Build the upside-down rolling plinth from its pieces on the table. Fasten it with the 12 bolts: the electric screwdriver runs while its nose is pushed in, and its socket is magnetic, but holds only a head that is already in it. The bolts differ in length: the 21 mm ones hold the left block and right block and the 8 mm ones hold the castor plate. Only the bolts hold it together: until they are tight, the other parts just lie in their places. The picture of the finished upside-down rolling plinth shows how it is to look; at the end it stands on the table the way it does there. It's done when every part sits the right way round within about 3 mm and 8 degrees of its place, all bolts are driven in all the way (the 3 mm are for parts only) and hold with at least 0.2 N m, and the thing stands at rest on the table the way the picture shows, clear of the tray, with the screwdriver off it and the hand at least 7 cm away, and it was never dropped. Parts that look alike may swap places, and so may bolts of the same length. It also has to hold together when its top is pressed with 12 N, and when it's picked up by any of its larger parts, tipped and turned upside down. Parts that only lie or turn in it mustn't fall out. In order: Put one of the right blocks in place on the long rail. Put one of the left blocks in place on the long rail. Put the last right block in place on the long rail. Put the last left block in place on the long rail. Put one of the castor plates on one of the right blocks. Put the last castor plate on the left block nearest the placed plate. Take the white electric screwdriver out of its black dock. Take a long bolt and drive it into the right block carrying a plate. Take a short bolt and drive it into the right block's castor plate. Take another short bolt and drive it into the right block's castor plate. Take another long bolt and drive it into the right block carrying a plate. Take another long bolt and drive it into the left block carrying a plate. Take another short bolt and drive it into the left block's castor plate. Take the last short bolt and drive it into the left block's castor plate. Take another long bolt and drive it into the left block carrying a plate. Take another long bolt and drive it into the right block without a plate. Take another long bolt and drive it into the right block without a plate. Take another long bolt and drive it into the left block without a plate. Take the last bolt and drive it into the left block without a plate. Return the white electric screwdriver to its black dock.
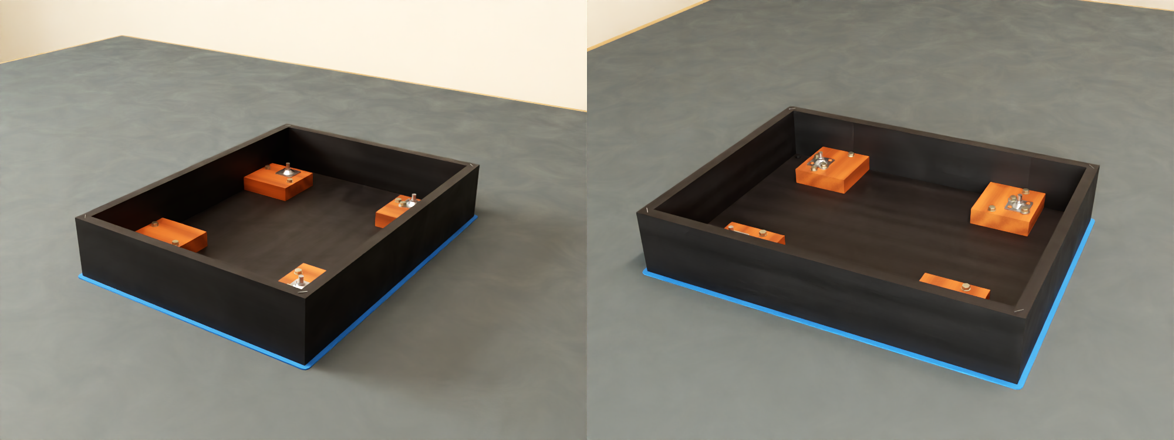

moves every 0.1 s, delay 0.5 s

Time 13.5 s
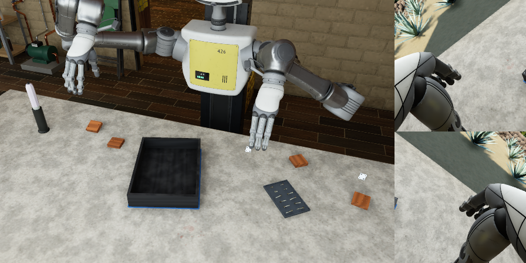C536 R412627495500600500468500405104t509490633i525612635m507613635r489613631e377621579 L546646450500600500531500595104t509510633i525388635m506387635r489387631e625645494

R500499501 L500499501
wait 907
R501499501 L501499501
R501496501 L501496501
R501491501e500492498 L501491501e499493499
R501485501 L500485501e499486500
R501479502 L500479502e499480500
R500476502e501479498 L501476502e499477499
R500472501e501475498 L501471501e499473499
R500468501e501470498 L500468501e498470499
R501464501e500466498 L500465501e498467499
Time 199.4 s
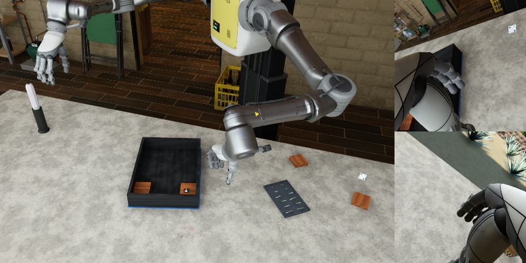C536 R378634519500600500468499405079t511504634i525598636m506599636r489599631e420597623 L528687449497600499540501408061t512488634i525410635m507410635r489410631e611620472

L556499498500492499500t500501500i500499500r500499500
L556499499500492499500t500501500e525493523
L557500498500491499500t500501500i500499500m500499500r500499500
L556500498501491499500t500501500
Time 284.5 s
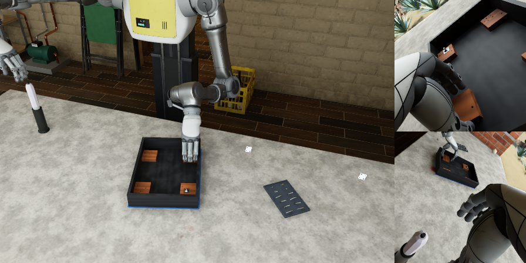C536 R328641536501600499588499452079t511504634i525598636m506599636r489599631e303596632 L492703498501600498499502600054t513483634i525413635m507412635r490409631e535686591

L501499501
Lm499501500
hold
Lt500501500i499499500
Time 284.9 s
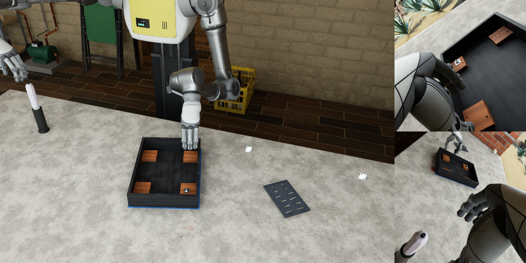C536 R328641536501600499588499452079t511504634i525598636m506599636r489599631e303596632 L492689498501600498499502600056t513485634i525413635m507412635r490409631e534684586

Lt499506501i498493501m499509497r500505499
Lt498514501i495484501m499525482r499524489
Lt497520500i494479500m500535462r499539469
Lt497518498i493485498m501526455r500535451
Li495491498m501514469r501519454
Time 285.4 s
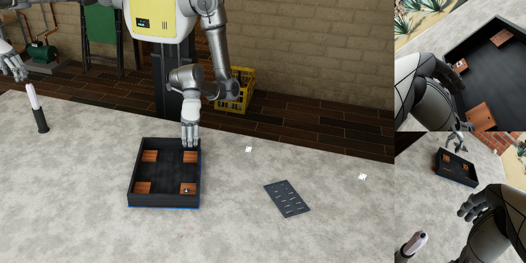C536 R328641536501600499588499452079t511504634i525598636m506599636r489599631e303596632 L492688498501600498499502600056t513485634i525413635m506413635r489412631e534684584

Lt499505499i498497499
Lm500502493
Lr500500497
Lr500500499
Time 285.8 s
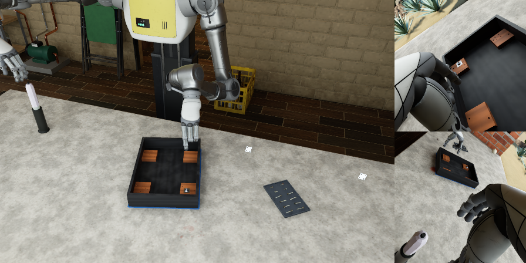C536 R328641536501600499588499452079t511504634i525598636m506599636r489599631e303596632 L492688498501600498499502600069t509505634i518391636m506449598r488452599e534684584

hold
hold
hold
L506499501t500497501i500501500m500500499
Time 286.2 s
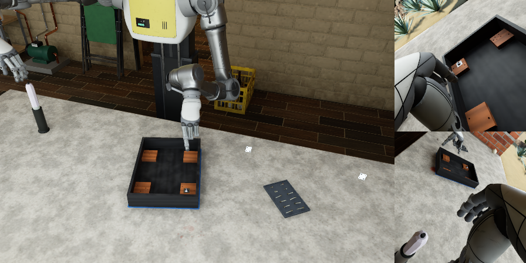C536 R328641536501600499588499452079t511504634i525598636m506599636r489599631e303596632 L492688498501600498499502600073t509510633i516388634m506453582r489457572e534684584

L514499503500502500500t500492502i500506502m501500498r500500499
L523500505500503500500t500481503i500517504m501500497r500500497
L531500507500503500500t501468502i501531504m500500496r500500497
L534500508500504501500t501471500i501529502r500500497
L536500507500504500500t501469496i502531498m500500497r500500497
L536501507500504500500t500482495i501516497m500500497r500500497
L535501507501504500500t501496499i499505497m500500502r500500504
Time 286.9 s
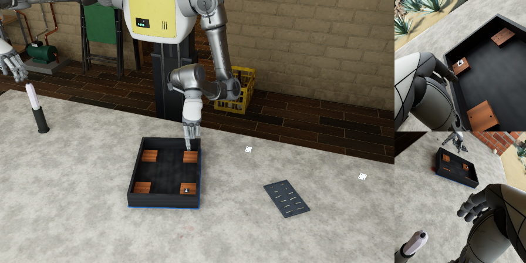C536 R328641536501600499588499452079t511504634i525598636m506599636r489599631e303596632 L496688499502600498501502600067t509505634i516392635m507453580r489457571e538684587

L536501508501503500500i498496499m500499504
L536500507500503500500t498508501i498492499
L534500507500504500500t499504500i499496500m500500502
L533500507500504500500t499506500i499495500m500501501
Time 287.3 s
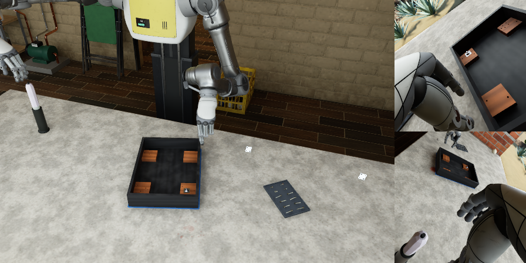C536 R328641536501600499588499452079t511504634i525598636m506599636r489599631e303596632 L510688501501600498507502600010t515468635i518430638m507453575r489457567e550681594

L533500507500504501500t500502500i500499500m500501501
L533501507500503501500t499504500i500496500
L534501507500503500500t500501500i500498500m500500501
L534500508500504500500t500504500i500496500
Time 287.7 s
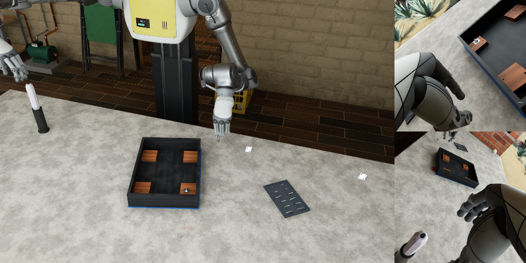C536 R328641536501600499588499452079t511504634i525598636m506599636r489599631e303596632 L525688504501600499512501599014t515470634i517428635m507452579r489457571e560677601

L535501508500504500500t500496499i500504499
L534506507500503500500t501490498i501509498m500500498r500500498
L529515506500503500500t502482496i502517496m500500496r500500497
L519528504t502474492i503525492r500500497
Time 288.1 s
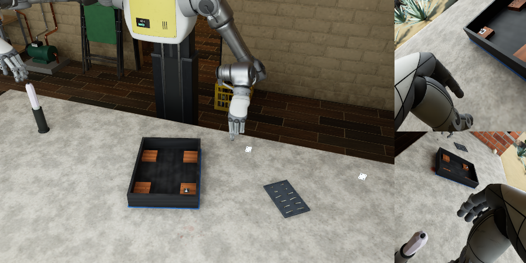C536 R328641536501600499588499452079t511504634i525598636m506599636r489599631e303596631 L539689507500600499518501598019t515474634i517425635m507453580r489457571e569672609

L509533503t502477492i503522492m500500497r500500497
L503528502t498514504i498486504m500500502r500500503
L500518502
Li498485504
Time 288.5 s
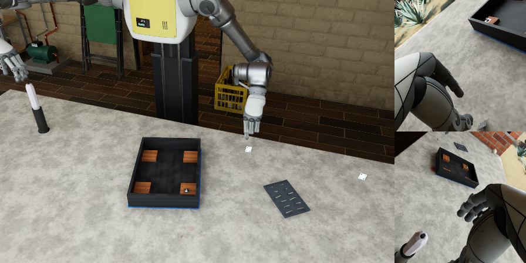C536 R328641536501600499588499452079t511504634i525598636m506599636r489599631e303596631 L553691510500600499523501597011t516469633i517430634m507453579r489457570e576666616

L500501501m500500502
hold
hold
hold
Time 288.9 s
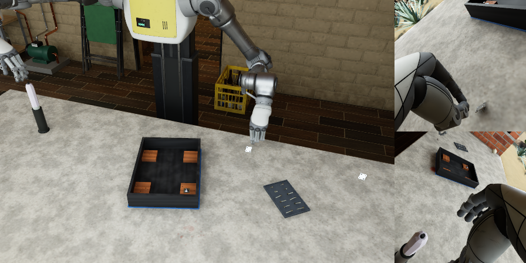C536 R328641536501600499588499452079t511504634i525598636m506599636r489599631e303596631 L557703510500600500524500597000t517460632i518437633m507453577r489457570e574668620

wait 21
L500500501
L497503502
L493506502500499500500
L492508502500498500500
L493510502
L496511502
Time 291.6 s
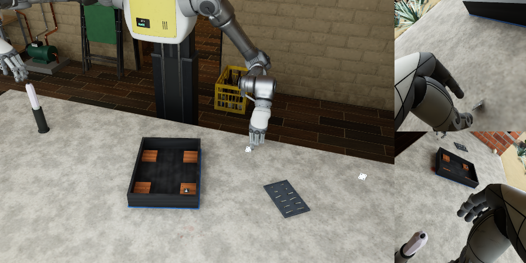C536 R328641536501600499588499452079t511504634i525598636m506599636r489599631e303596631 L557704511500600499524501597015t515471634i516427635m507453580r489457572e573669620

L500509501
L501505501
L500502501
hold
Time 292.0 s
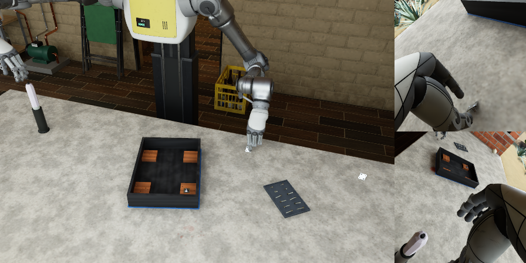C536 R328641536500600499588499452079t511504634i525598636m506599636r489599631e303596631 L554707511500600500523500597015t515471634i516427635m507453580r489457572e571670620

Lt500498500
Lt501495500i500504500
hold
Lt501495500i500504500
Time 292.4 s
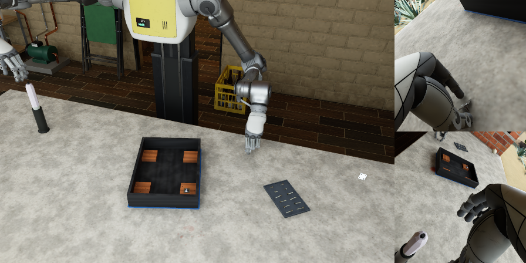C536 R328641536501600499588499452079t511504634i525598636m506599636r489599631e303596631 L553710511500600499523500597015t515471634i516427635m507453580r489457572e569672621

L501500501501499500500t501495500i500505500
L501500500504499499500
L501501499508500498500t501496500i501506500
L500501498512500497500t501496500i501507500
L500502499516500497500t501496500i501507500
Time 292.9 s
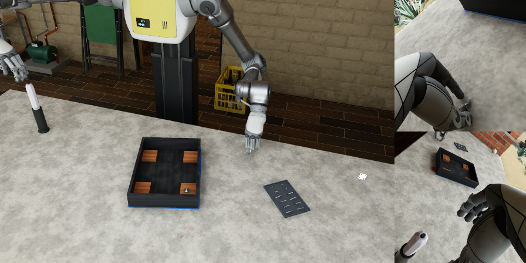C536 R328641536501600499588499452079t511504634i525598636m506599636r489599631e303596631 L553710511500600500523500597010t516468634i516430635m507453580r489457572e569672621

L500503499518500496500t501496500i501509499
L500504499518500496500t501496500i502510499
L501505500518500496500t501496500i502510499
L500503500518501496500t500498499i500503499
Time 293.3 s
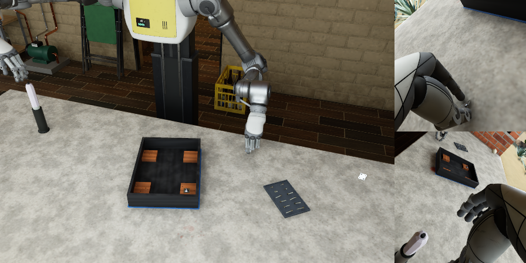C536 R328641536501600499588499452079t511504634i525598636m506599636r489599631e303596631 L553710511502600507522493597004t516463634i517432636m507453580r489457572e571670615

L500504501518500496500t501495498i501504498m500500498r500500497
L501504501518500496500m500500496
L501503499518500497500r500500497
L501503499517500497500i500502499m500500497r500500497e497489466
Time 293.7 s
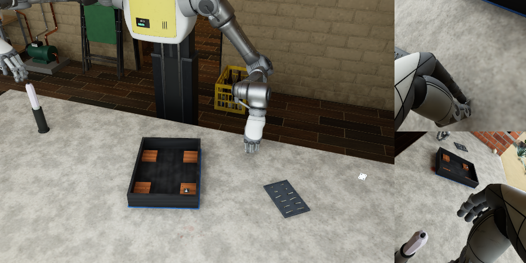C536 R328641536501600499588499452079t511504634i525598636m506599636r489599631e303596631 L553709510508595530521469593000t517460635i517440636m507453580r489457572e574667599

L500502499514500497500m500500497r500499497e503485470
L501501500511500497500e506483476
L501501501507500498500
hold
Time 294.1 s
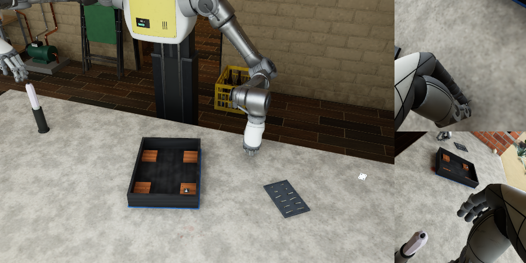C536 R328641536500600499588499452079t511504634i525598636m506599636r489599631e303596632 L553709510513584553518445582000t517460634i518442635m507453577r489456569e574664585

hold
hold
hold
hold
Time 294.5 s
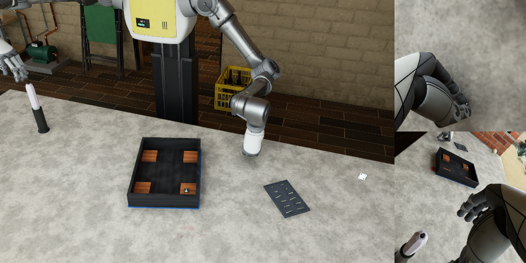C536 R328641536501600499588499452079t511504634i525598636m506599636r489599631e303596632 L553709510516571568515430570000t517460634i518441635m507453574r489456566e575658576

hold
L500499499t501498500i500501500e502496496
L499498496t500501500i500499500e504493493
L498498492e504490488
L497498488t500501500e503487484
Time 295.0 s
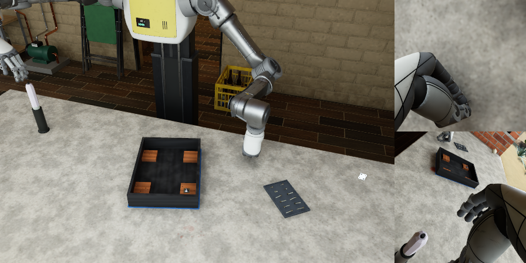C536 R328641536501600499588499452079t511504634i525598636m506599636r489599631e303596632 L553710510516571569515429569000t517460634i518441635m507453574r489456566e575658575

L498494487t500501500i500498500
L498488489t500500499m500500502r500500501
L499483494495500501500t500501500i499497500r500501503
L500480501488500503500m500501504r500501504
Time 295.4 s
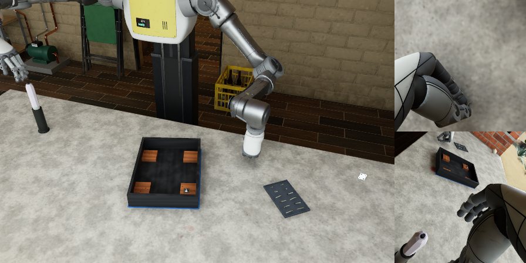C536 R328641536500600499588499452079t511504634i525598636m506599636r489599631e303596632 L552709508516570569515429569000t517461635i518441635m507453574r489456566e577655573

L502482506484500504500i500497500m500501504r500501504
L503486507482500504500t500501500i500498500m500500502
L502489508481500505500m500499502
L502490508481500505500t500501500i499498501
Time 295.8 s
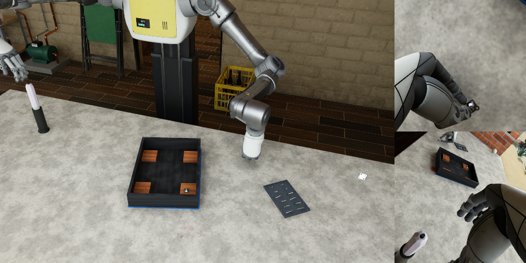C536 R328641536500600499588499452079t511504634i525598636m506599636r489599631e303596632 L552706503516571569516430569000t517461634i518440635m507453575r489456566e577652569

L502490508482500505500
L501490508481500505500t500501500
L501490508481500504500
L502491508481500504500
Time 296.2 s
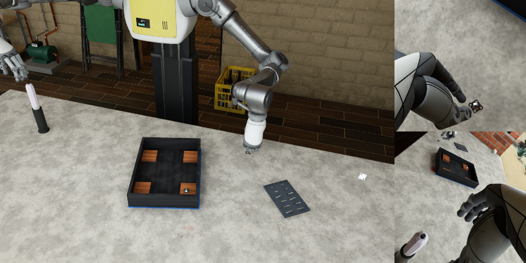C536 R328641536501600499588499452079t511504634i525598636m506599636r489599631e303596632 L552700505512588546520452586002t516463634i517437635m507453579r489457571e584652583

L502492507483500504500
L502493506486499504500
L501496504491499502500
hold
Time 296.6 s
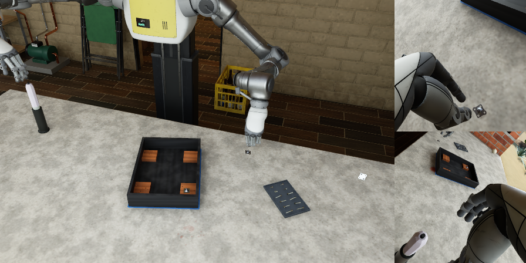C536 R328641536501600499588499452079t511504634i525598636m506599636r489599631e303596632 L552696506506598520522479595004t516464634i517435636m507453580r489457571e586655600

L501500501
hold
hold
hold
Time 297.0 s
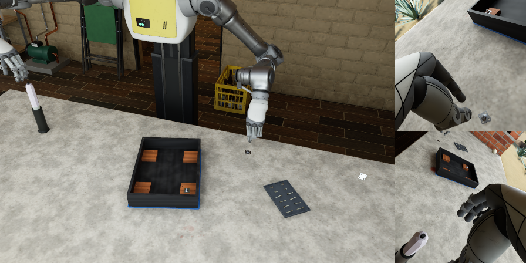C536 R328641536501600499588499452079t511504634i525598636m506599636r489599631e303596631 L553693508501600501522499598004t516464634i517435636m507453580r489457571e584659613

L500499501
hold
hold
hold
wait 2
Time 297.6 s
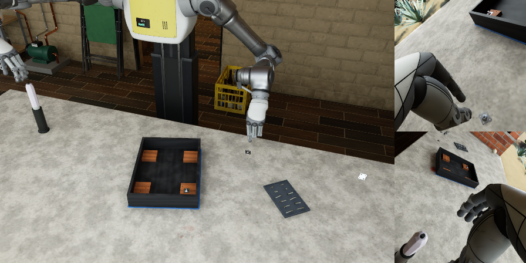C536 R328641536500600499588499452079t511504634i525598636m506599636r489599631e303596631 L553693508501600500522500598004t516464634i517435636m507453580r489457571e584659614

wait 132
L500499501500502500500
L500496501500507500500
L500494500500513500500
L501495500500521501500
L501497500500528501500
L500497499500531501500
L499497499500531501500
L499497499500531501500
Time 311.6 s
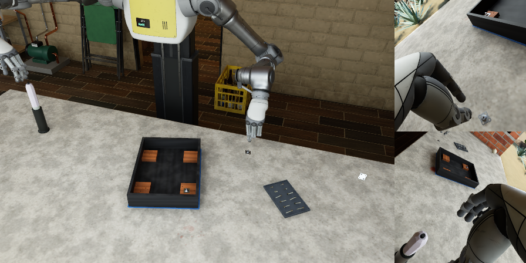C536 R328641536501600499588499452079t511504634i525598636m506599636r489599631e303596631 L552692508501600500529500596004t516464634i517435636m507453580r489457571e587655613

L500496500500532501500e508478474
L500496500500532501500
L500497500500531501500
L500497500500532500500
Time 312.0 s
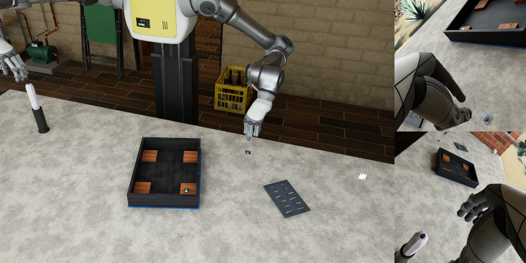C536 R328641536500600499588499452079t511504634i525598636m506599636r489599631e303596631 L552691507501600500564499577004t516464634i517435636m507453580r489457571e597641606

L500497500501532500500
L499499500501532500500
L499505500501530500500
L500520500501522500500
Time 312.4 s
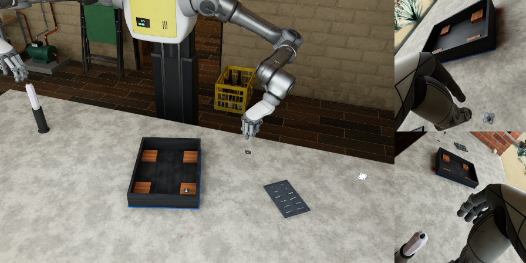C536 R328641536500600499588499452079t511504634i525598636m506599636r489599631e303596631 L552690506500600499592500540004t516464634i517435636m507453580r489457571e599633596

L501532500501514500500
L501532501
L499524501
L499512502
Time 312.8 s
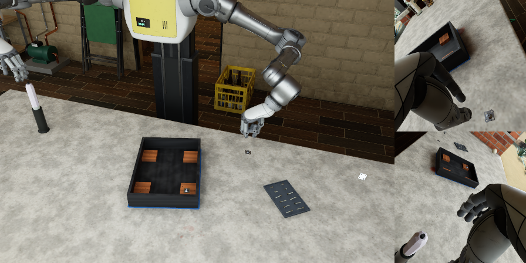C536 R328641536500600499588499452079t511504634i525598636m506599636r489599631e303596632 L552690505500600499600500494004t516464634i517435636m507453580r489457571e597631583

hold
hold
L500499501
hold
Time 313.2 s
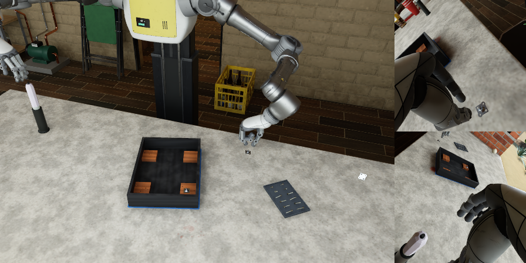C536 R328641536500600499588499452079t511504634i525598636m506599636r489599631e303596632 L552703505499600501597501477004t516464634i517435636m507453580r489457571e592637579

hold
hold
hold
hold
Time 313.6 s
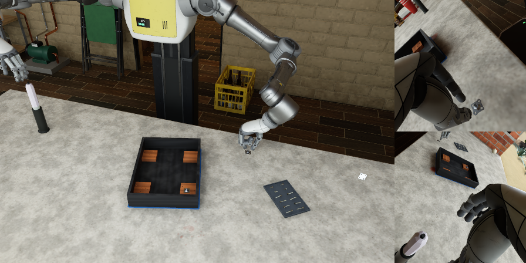C536 R328641536500600499588499452079t511504634i525598636m506599636r489599631e303596632 L552705505500600500597500477004t516464634i517435636m507453580r489457571e592638579

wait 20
L500502503
L500506506499500500500
L500508507
L500509506
L500509504
L500508502
L499505501
hold
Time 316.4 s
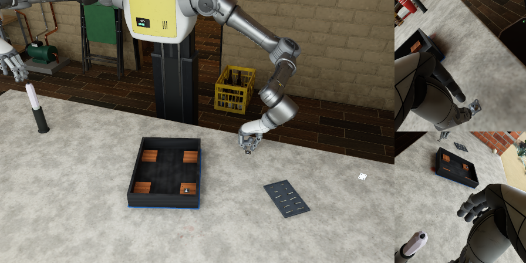C536 R328641536500600499588499452079t511504634i525598636m506599636r489599631e303596632 L552707507500600500597500477004t516464634i517435636m507453580r489457571e592639581

hold
Li500499500
hold
hold
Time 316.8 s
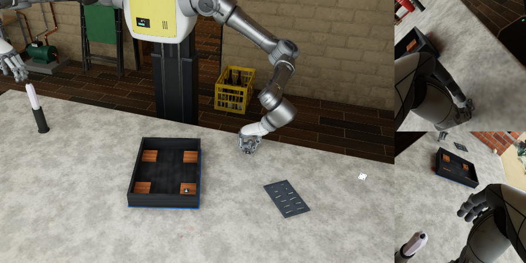C536 R328641536500600499588499452079t511504634i525598636m506599636r489599631e303596632 L552710508500600500597500477004t516464634i517435636m507453580r489457571e592640582

hold
hold
Li500498500
hold
hold
hold
hold
Li499499500
hold
hold
hold
Li499499501
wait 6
L501500501
L501500502
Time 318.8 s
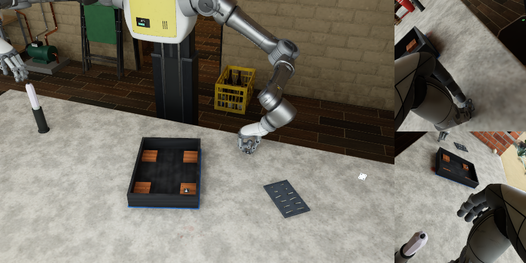C536 R328641536500600499588499452079t511504634i525598636m506599636r489599631e303596632 L552710508500600500597500477004t516464634i517435636m507453580r489457571e592640582

hold
hold
Li500499499
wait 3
Lt500497499i500502500
Lt501491497i501507498m500500498r500499498
Lt501486496i502512496m500500496r500500497
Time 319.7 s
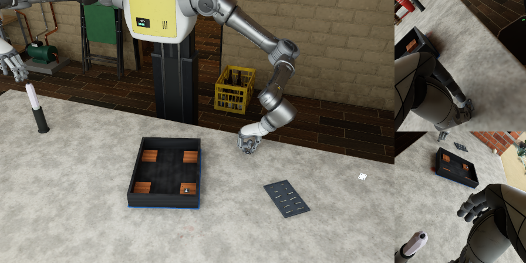C536 R328641536500600499588499452079t511504634i525598636m506599636r489599631e303596632 L552710508500600500597500477004t516464634i517435635m507453580r489457571e592640582

Lt501489497r500500497
Lt500495498i501505498m500500497r500500497
Lt500496499i501504499m500500497r500500497
Lt499497499i500503499m500500497r500500497
Lt499498500i500502500m500500497r500499497
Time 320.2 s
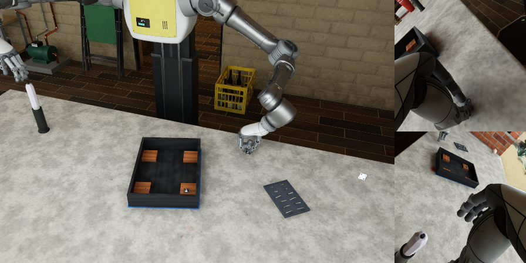C536 R328641536500600499588499452079t511504634i525598636m506599636r489599631e303596632 L552711508500600500597500477000t517457632i518440633m507452578r489456569e592640582

Lt500498500i500501500m500500497r500499497
Lt499500500i500500501m500500497
Li500499500r500499499
Li500499500m500500501r500500501
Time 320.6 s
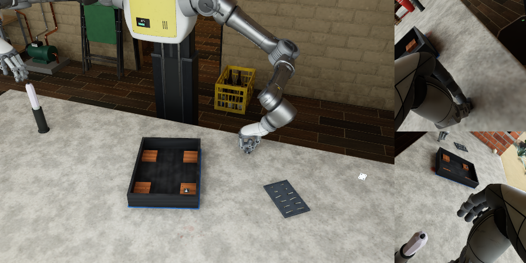C536 R328641536500600499588499452079t511504634i525598636m506599636r489599631e303596632 L552711508500600500597500477000t517457632i518440634m507452575r489456566e592640582

Lt500501500m499501503r500500503
Li500499501m499501504r500501504
Lt499501501m500500503
Lt499503501i499499501m500500503r500501503
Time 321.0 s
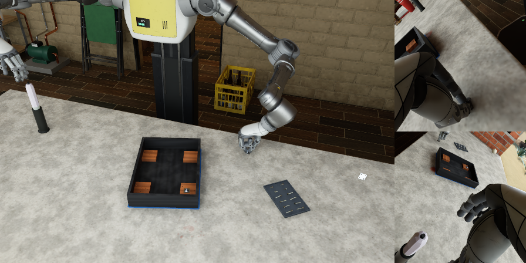C536 R328641536500600499588499452079t511504634i525598636m506599636r489599631e303596632 L552710508500600500597500477000t517458633i518439634m507452571r489455562e592640582

Lt499502501m500500506r500501505
Lt500497501i500503501
hold
Lt501495500i501505500
